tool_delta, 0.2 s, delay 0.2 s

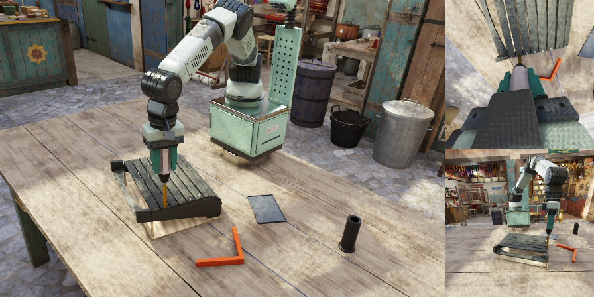R -135 472 782, -1 100 3, 88 0 48, 35. Camera 713, 2 47 88, 100 -5 0

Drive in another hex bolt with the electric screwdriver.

R500500504500500500465
